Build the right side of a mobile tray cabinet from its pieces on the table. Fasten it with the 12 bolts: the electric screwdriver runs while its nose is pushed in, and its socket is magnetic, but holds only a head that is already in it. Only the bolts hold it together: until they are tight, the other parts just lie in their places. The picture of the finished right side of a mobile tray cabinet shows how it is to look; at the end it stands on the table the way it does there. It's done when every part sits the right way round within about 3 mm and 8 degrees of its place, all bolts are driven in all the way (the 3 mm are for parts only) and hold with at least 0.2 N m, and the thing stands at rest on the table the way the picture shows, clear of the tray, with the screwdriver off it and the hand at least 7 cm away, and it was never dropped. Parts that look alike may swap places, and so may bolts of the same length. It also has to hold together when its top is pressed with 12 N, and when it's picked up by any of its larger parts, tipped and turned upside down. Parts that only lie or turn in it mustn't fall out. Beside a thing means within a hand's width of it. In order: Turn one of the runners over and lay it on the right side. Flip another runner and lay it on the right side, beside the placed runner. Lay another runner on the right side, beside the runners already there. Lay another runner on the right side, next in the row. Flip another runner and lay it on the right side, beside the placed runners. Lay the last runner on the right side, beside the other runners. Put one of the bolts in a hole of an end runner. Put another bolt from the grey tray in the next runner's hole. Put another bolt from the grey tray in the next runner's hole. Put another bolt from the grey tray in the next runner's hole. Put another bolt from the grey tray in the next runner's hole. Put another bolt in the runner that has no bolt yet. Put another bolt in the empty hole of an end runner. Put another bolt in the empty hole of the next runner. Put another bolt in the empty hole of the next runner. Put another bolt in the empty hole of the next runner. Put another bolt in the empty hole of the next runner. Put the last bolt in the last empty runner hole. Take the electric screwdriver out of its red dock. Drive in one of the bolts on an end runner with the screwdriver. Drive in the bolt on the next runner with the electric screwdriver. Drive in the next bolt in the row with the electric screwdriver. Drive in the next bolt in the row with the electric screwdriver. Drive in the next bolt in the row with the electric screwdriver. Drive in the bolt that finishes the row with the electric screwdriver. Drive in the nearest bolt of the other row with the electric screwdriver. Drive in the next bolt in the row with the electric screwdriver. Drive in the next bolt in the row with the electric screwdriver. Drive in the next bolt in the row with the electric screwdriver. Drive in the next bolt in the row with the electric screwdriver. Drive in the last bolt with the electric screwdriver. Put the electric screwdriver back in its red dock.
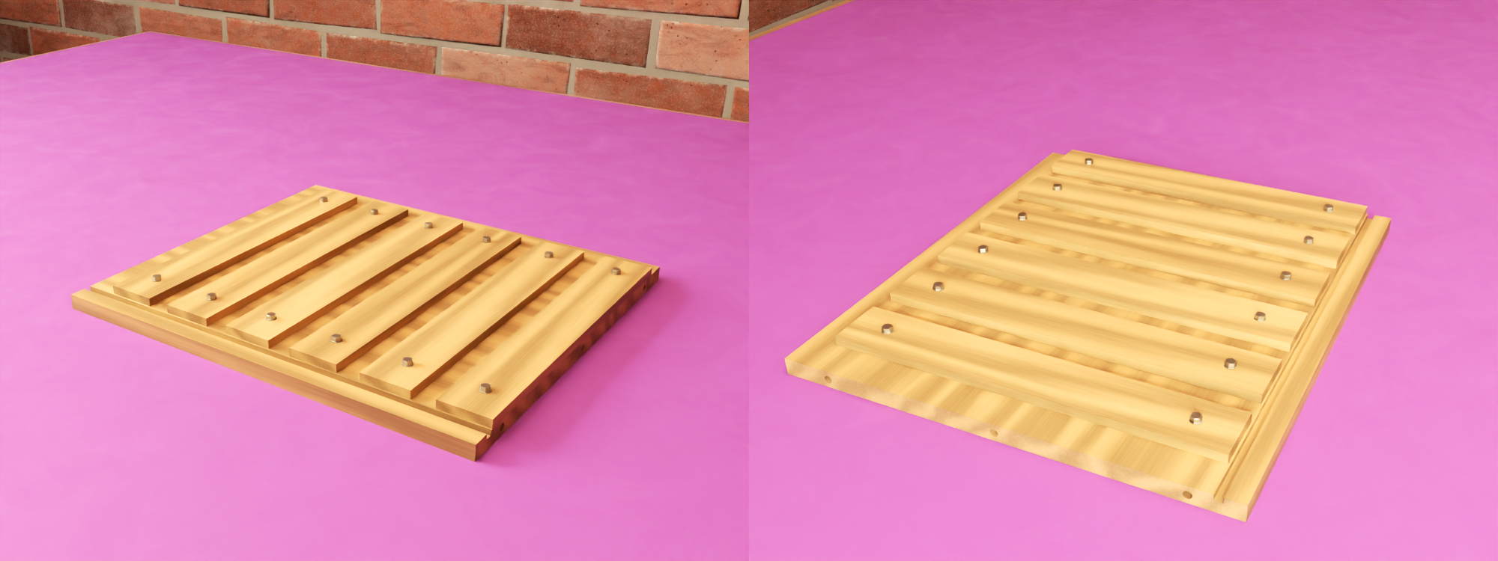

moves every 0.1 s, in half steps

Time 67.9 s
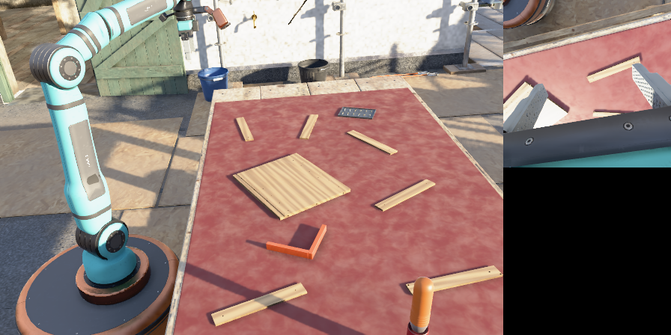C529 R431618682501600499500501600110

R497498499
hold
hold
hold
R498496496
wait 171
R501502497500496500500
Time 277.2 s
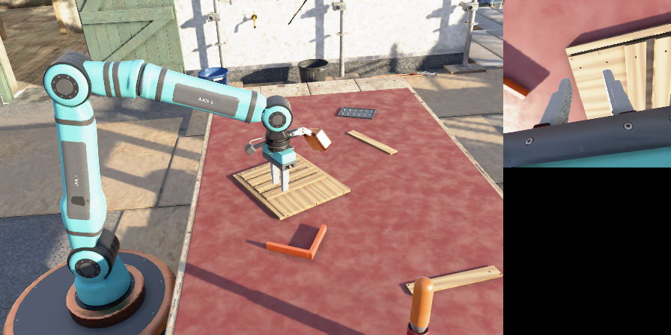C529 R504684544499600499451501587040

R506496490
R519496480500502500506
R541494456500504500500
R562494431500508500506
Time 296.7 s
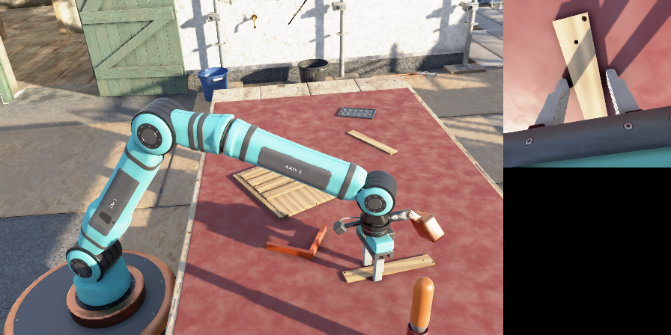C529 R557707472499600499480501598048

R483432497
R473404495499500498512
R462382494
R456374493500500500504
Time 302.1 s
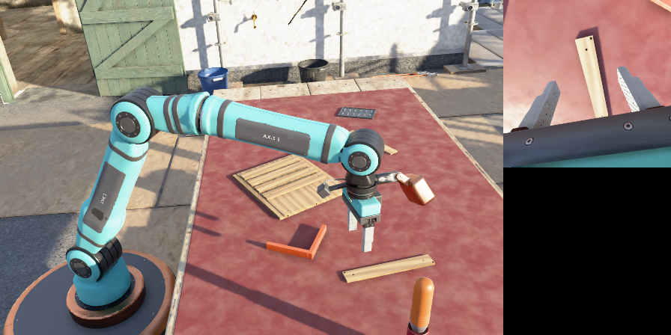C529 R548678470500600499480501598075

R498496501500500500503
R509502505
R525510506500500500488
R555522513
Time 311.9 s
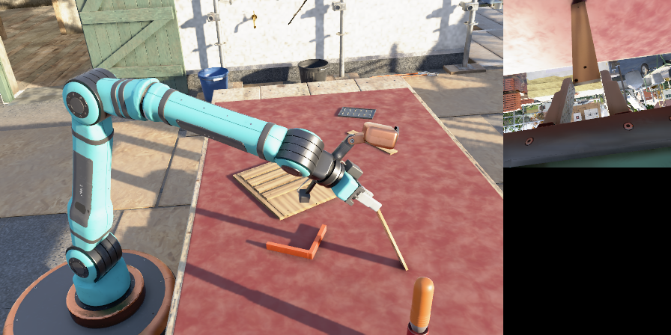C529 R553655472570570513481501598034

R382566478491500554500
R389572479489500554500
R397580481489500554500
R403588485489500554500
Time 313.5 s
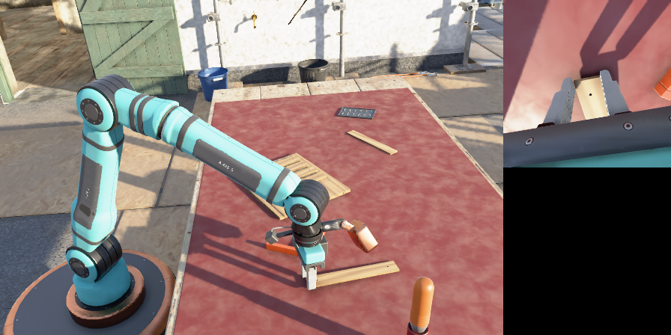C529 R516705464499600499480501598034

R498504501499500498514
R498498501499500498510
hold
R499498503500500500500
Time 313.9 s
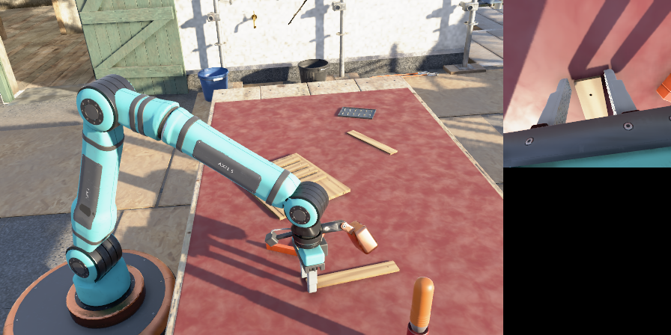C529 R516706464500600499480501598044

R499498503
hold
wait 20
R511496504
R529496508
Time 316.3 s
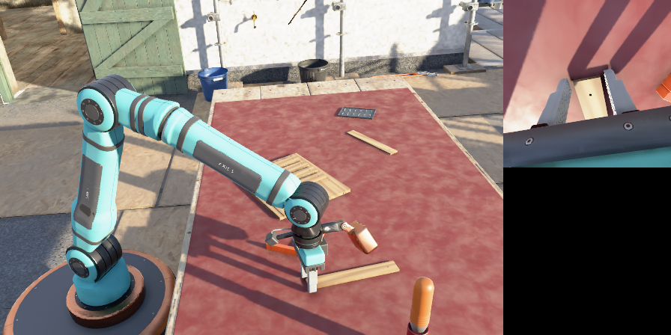C529 R517706464500600499480501598044

R557496512
R581496516
R584498517
R574502515
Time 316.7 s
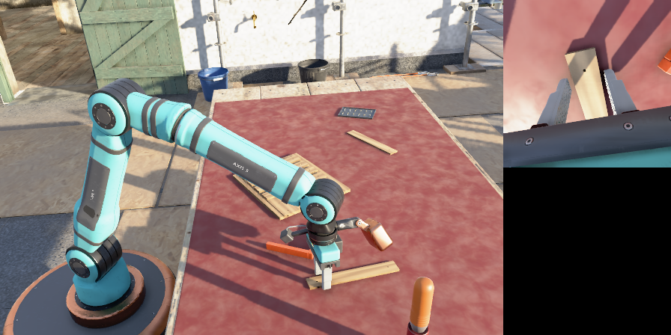C529 R527706466499600499480501598044

R548502512
R526500507
hold
R501498502500500500503
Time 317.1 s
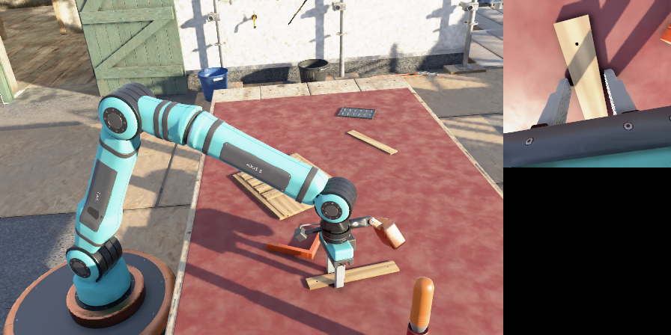C529 R533706468499600499480501598044

hold
R499496503500500500489
hold
hold
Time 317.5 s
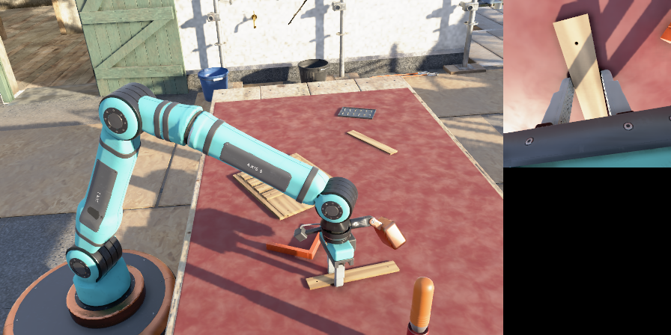C529 R533706468499600499480501598035

hold
R498498501500500500492
hold
R498498501500500500490
hold
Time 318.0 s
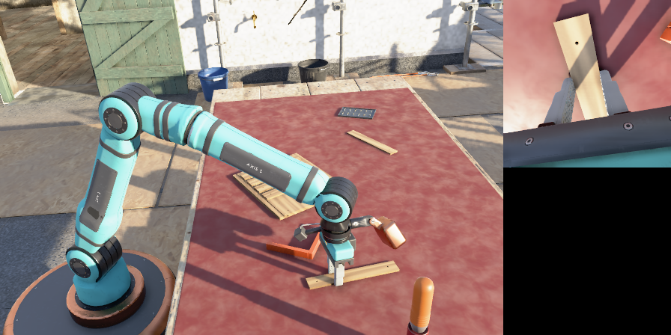C529 R533706468499600499480501598033

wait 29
R498496501
R498484501
R499470503
R495446513
R491426531499498498500
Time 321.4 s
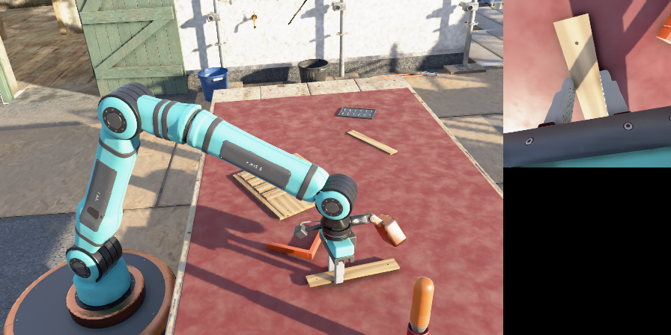C529 R533703468499600499480501598033

R480418559499496498500
R468420585499492498500
R457430608500490500500
R451442622500490500500
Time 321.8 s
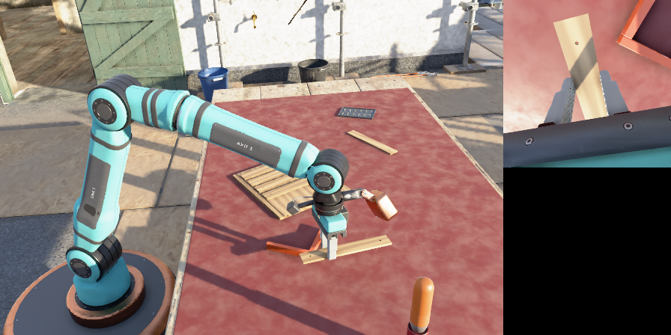C529 R530692479500600498477502597033

R446448631501490502500
R445450637501490502500
R443450637501488502500
R442448636502488499500
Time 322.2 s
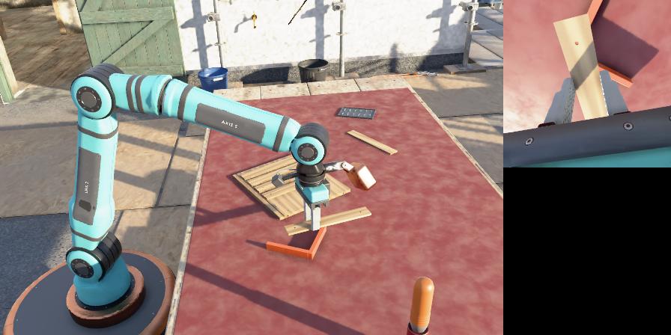C529 R521684499499600498472502596033

R442450636502488499500
R443452637502488499500
R443454637502490499500
R443458637500490500500
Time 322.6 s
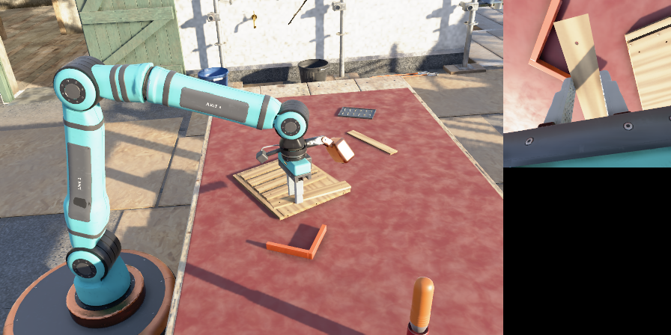C529 R513677520500600498466502594033

R442458636500490500500
R442460636501488502500
R441460638503488501500
R442464640503488501500
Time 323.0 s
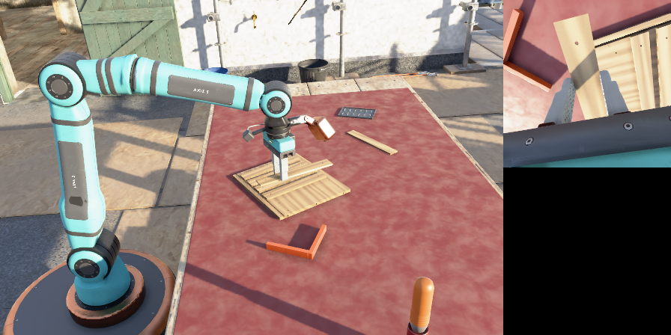C529 R504671541500600498460502592033

R443470642502488499500
R446476640502488499500
R450486629502490499500
R455496616503492501500
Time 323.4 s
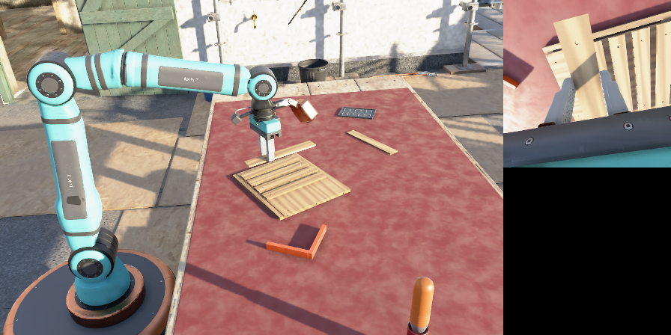C529 R496667562501600498454502589033

R466504586503494501500
R476508556
R487508529
R493504512
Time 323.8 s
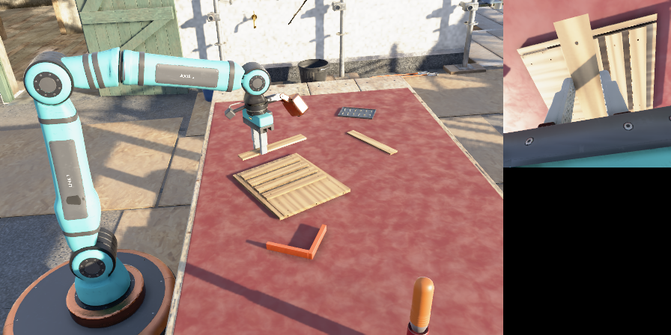C529 R491668574500600499452501588033

R496500504500500500500
R498498501
hold
hold
hold
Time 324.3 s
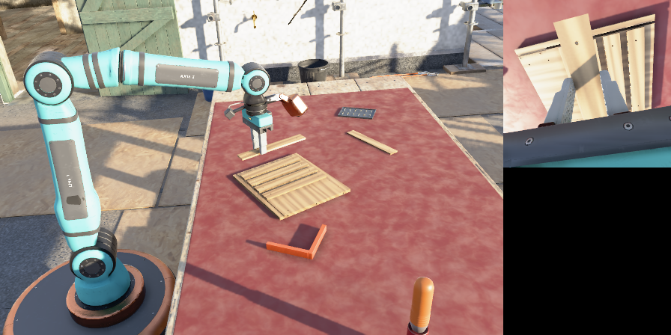C529 R491668574500600499452501588033

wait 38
R504504496
R513512491
R530534479
R547558464
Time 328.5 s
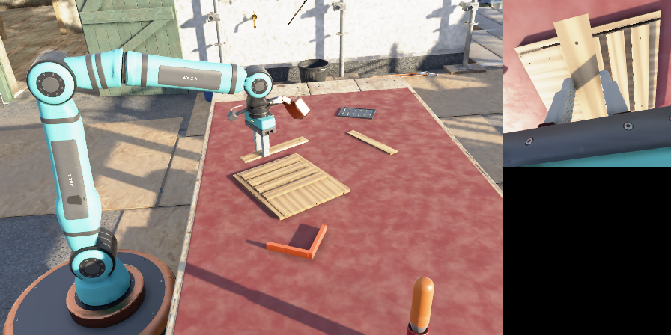C529 R494671573500600499452501588033

R563578451500498500500
R575590448
R577594449
R575594452
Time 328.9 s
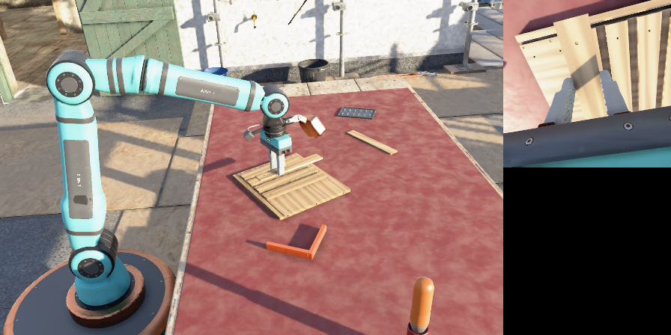C529 R503683566500600499451501587033

R564590457
R549586463
R531572472
R515550481
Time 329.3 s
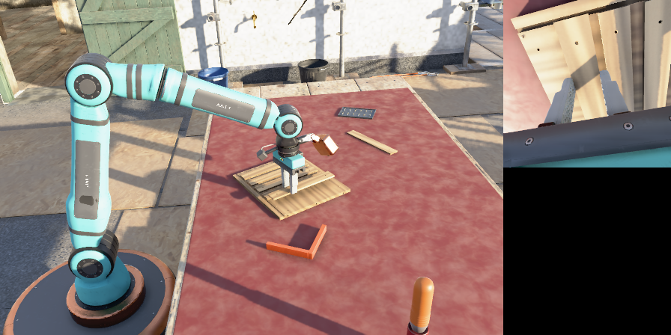C529 R513699560500600499451501587033

R505528491
R499512498
hold
hold
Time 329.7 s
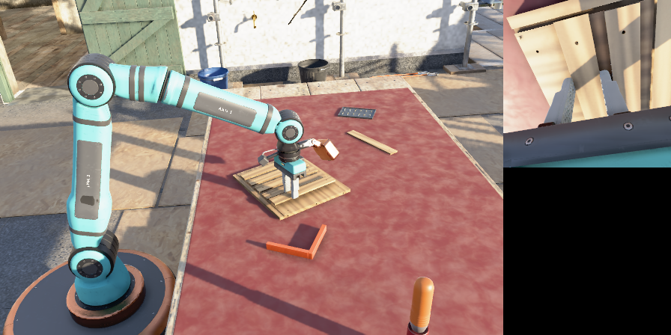C529 R513701559500600499451501587033

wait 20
R499498498
R501500497
R502502499
R502506499
R501508502
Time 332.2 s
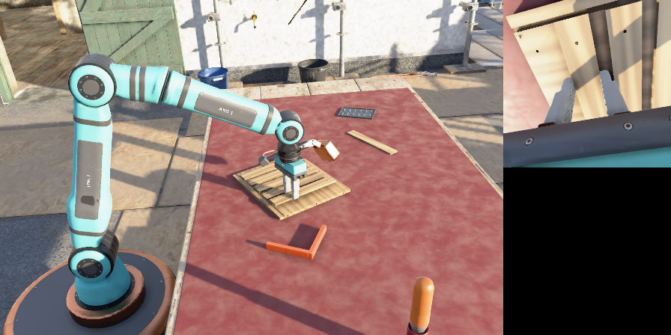C529 R513702559500600499451501587033

R498508501
R498508501
hold
R498504501
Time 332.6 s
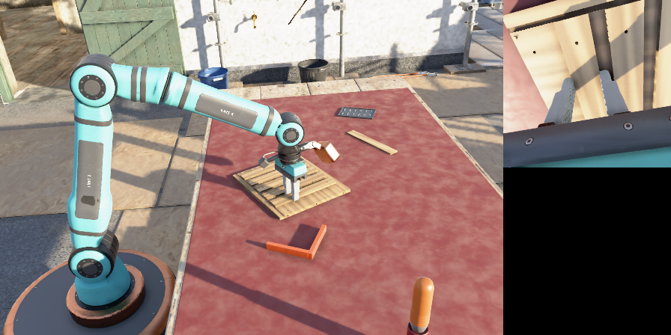C529 R513704559500600499451501587033

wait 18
R498500501
R500500500
hold
hold
R498500501
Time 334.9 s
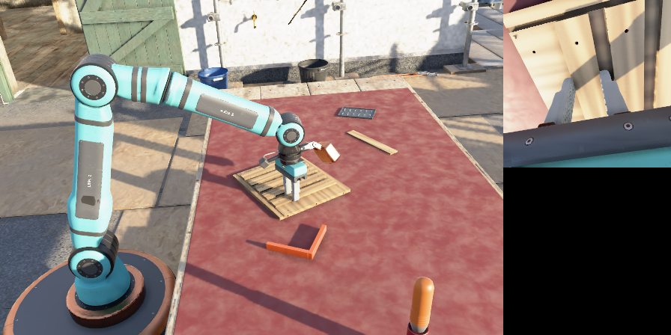C529 R514704559500600499451501587033

hold
R496500502
hold
R496500500
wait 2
R496500497
hold
R499500498
hold
R498500501498498501500
R498500501498496501500
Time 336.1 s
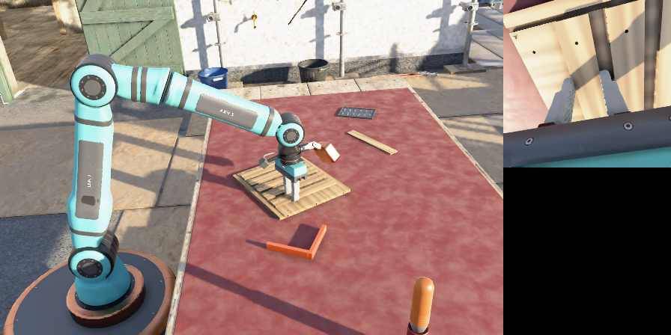C529 R514704559500600499451501587033

R496500502
hold
hold
R498500501500498500500
R498500501500500500500
hold
R499500498500502500500
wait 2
R498500501500500500500
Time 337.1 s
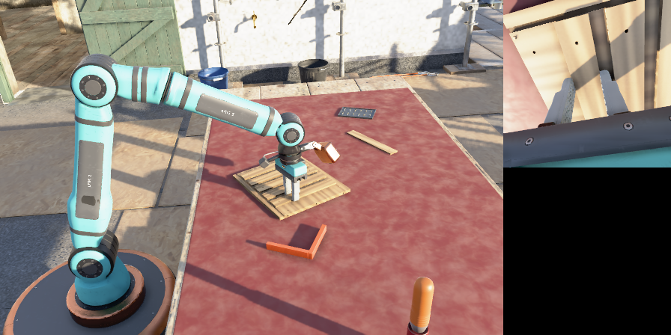C529 R514704559500600498451501587033

R498500501500498500500
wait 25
R497500499500500500504
hold
R497498499500500500514
R498498501500500500507
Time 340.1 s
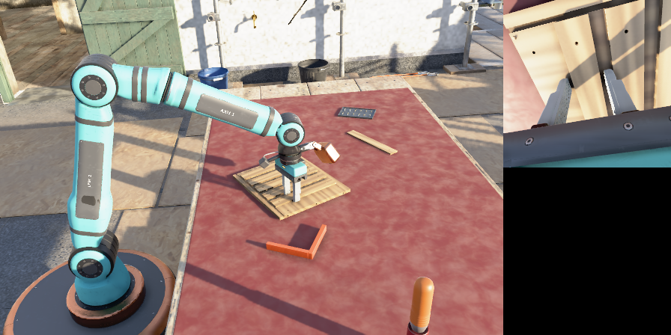C529 R513704559500600498451501587047

hold
hold
hold
R499496498
R497484499
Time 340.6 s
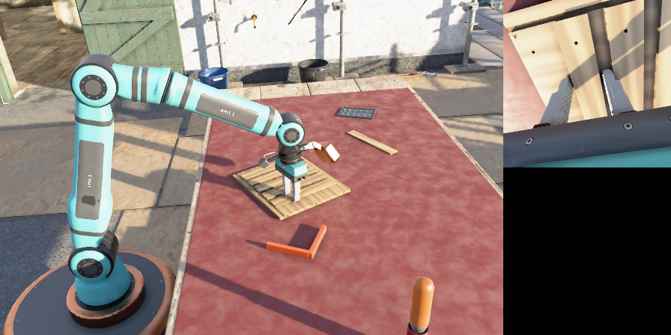C529 R513704559499600498451501587040

R495464498
R489434496
R480408492
R479402490
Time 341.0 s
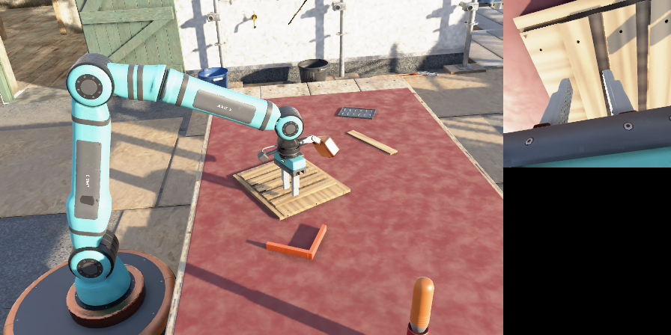C529 R513698559499600498451501587040

R483416493
R490444494
R496466497
R498482496
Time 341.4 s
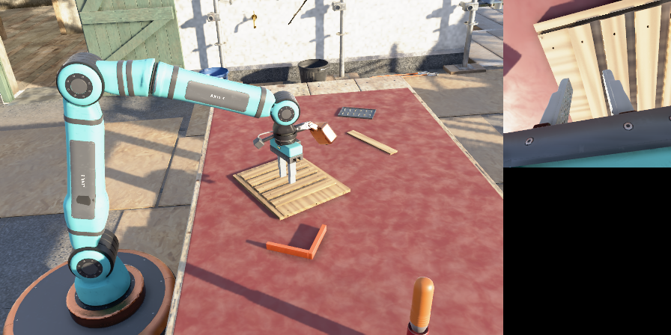C529 R511686558500600498451501587040

R499490498
hold
hold
hold
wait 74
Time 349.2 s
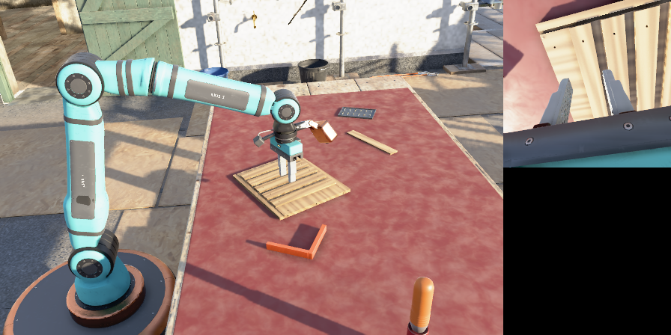C529 R511685557499600498451501587040

B500505500
B501513500
B502523500
B503531500
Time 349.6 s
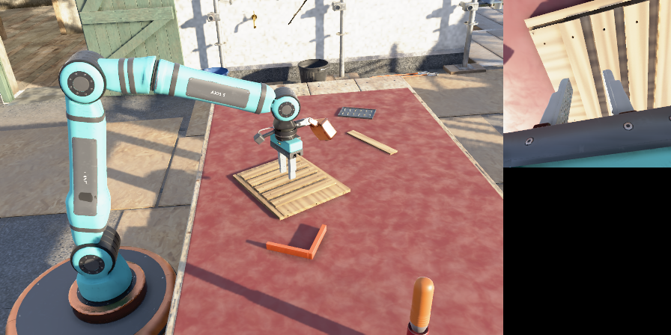C529 R511685562500600498451501587040

B503539500
B504547500
B505554500
B505561500
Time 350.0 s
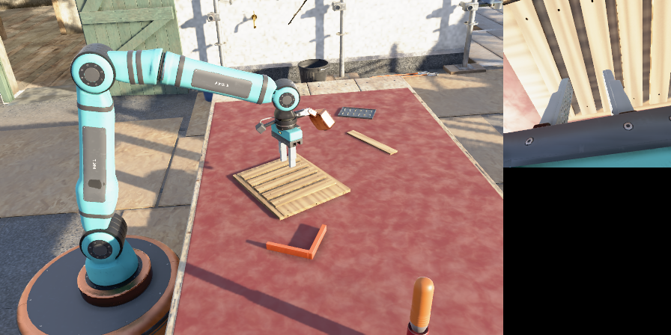C529 R513685583500600498451501587040

B505566500
B506570500
B506572500
B506575500
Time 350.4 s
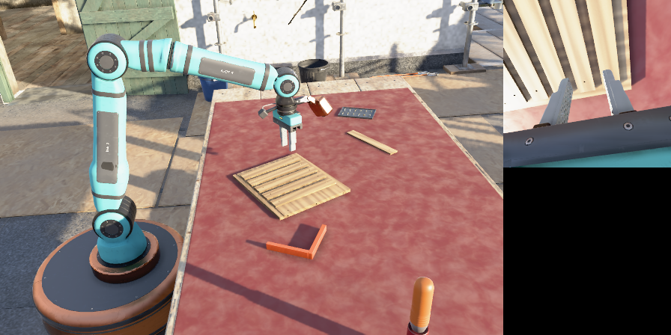C529 R515685612499600498451501587040

B506576500
B507575500
B507573500
B506571500
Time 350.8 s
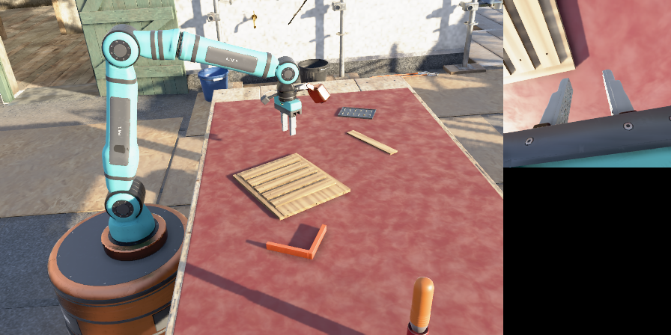C529 R518685642499600498451501587040

B505568500
B505563500
B505557500
B505550500
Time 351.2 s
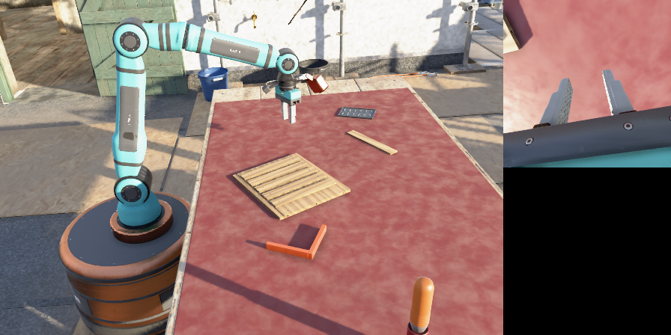C529 R520685664500600498451501587040

B504542500
B503534500
B502526500
B501517500
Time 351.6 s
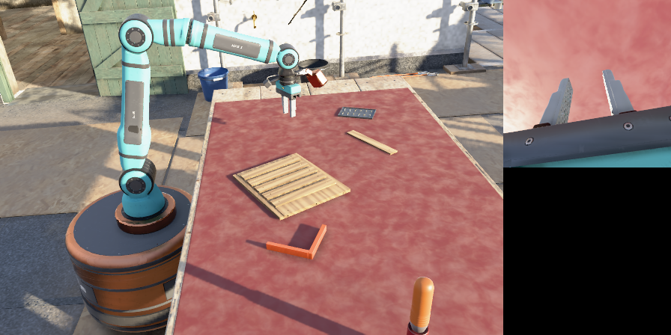C529 R521685680499600498451501587040

hold
hold
hold
hold
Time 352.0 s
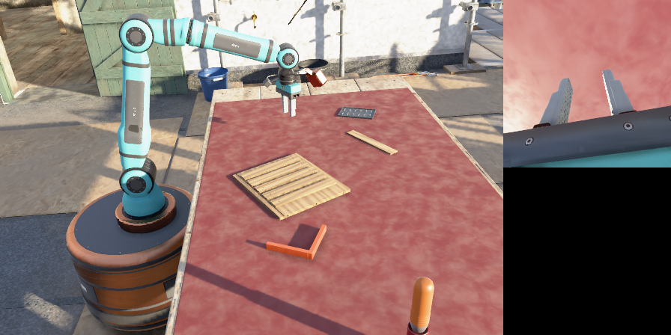C529 R521685681499600498451501587040

hold
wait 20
R502498499500502500503
R507496496500508500500
R522494494500516500506
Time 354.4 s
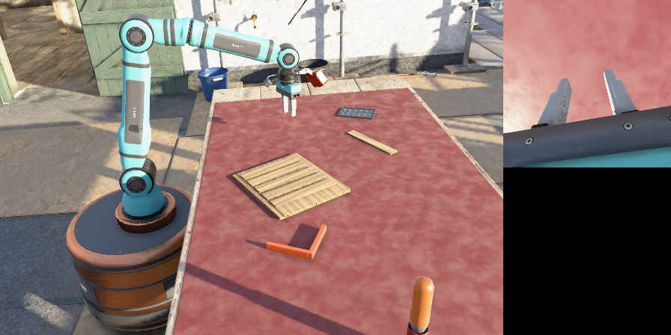C529 R521685680499600498452501588043

R541490489500528500500
R558488487500538500506
R571488485500548500500
R575490485500552500505
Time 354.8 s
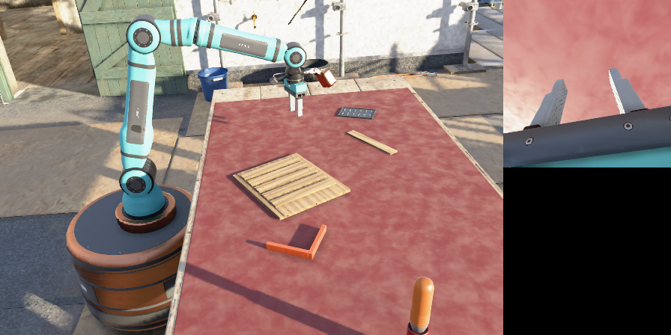C529 R528684679499600498465501594056

R575488485499554498500
R573490484499552498503
R571492485499552498500
R570494483499552498504
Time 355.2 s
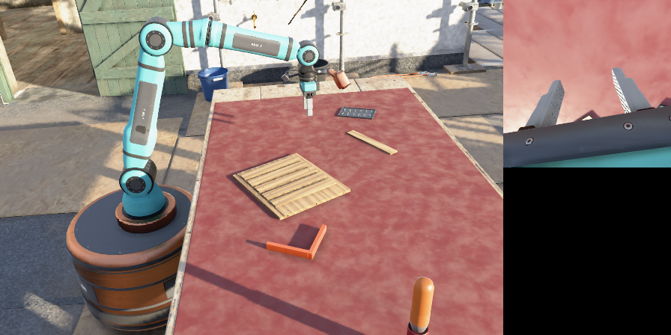C529 R541682677499600499497501600064

R571492481499552498500
R571490481500552500503
R569488482500550500500
R570488483500550500500
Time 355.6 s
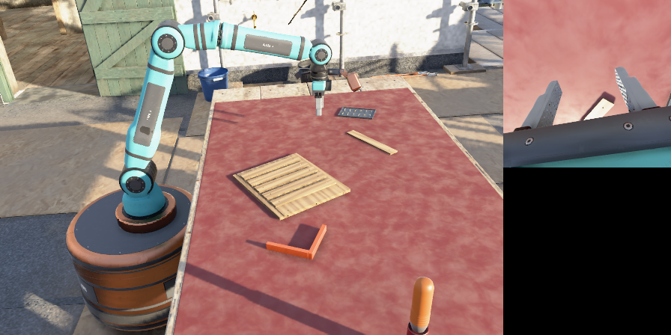C529 R552681674499600499525501597071

R571490485499550498500
R573490484499552498505
R574490483499552498500
R576490483500552500500
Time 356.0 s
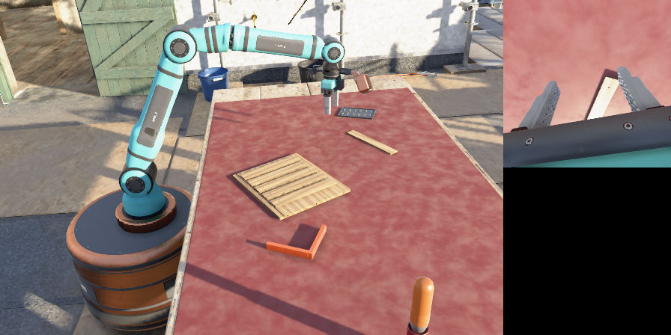C529 R563680672500600499551501586076

R576490483500552500500
R575492481500552500500
R571492481499552498500
R561490483499546498500
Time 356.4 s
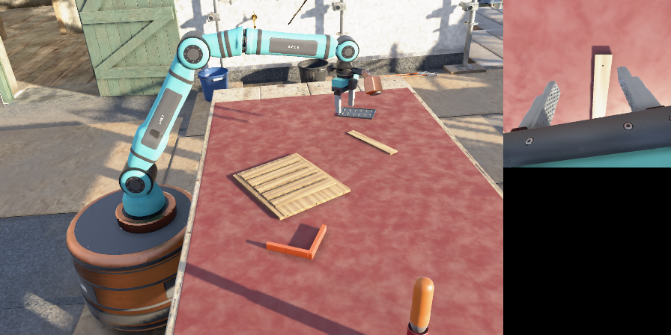C529 R575679669500600499573501568076

R547490488499536498500
R535492494500524500500
R521494497500514500500
R513496498500508500500
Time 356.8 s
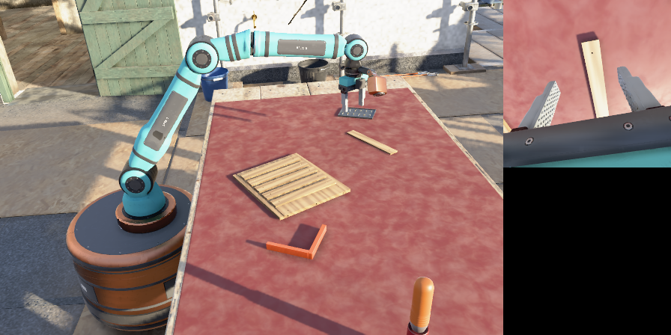C529 R582678667500600499583501555076

R504498500
hold
hold
hold
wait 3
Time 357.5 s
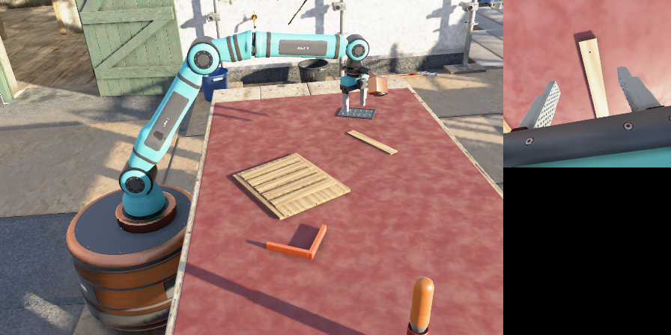C529 R583678667500600499584501554076

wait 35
R501504497500500500496
R506516490
R514540482500502500487
R521570474
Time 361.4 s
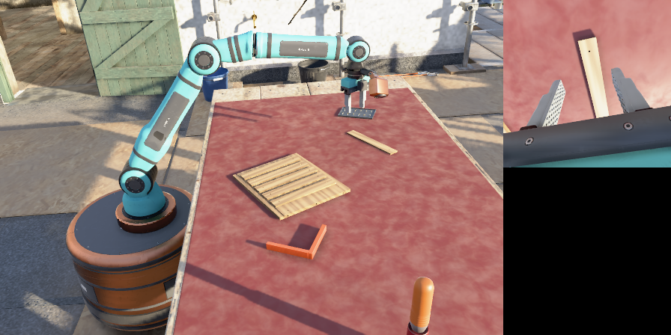C529 R584680666500600499584501554058

R525594470500502500489
R527610469500502500500
R525608470500502500497
R518592478
